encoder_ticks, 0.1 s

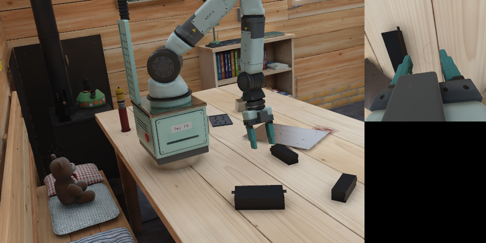R joints 27 44 1 141 52 -18 14, 259 -215 74, -1 -26 -97, -100 2 0, 61. Camera -417 -1296 622, 32 89 -33, 92 -37 -11
2353,2551,2059,3650,2634,1842,2205,61

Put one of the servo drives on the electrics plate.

2350,2551,2058,3650,2636,1843,2204,61
